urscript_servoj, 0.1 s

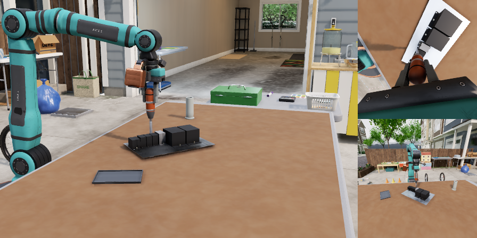R joints 0 -2 104 0 78 95, 633 -1 185, 0 0 -100, 100 -8 0, 35. Camera 1116 -1372 475, -25 94 -25, 97 26 0
servoj([0.0007, -0.0369, 1.8078, -0.0023, 1.3685, 1.6532])
rq_move(174)

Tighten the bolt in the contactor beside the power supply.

servoj([0.0025, -0.0368, 1.8127, -0.0024, 1.3619, 1.6515])
rq_move(198)
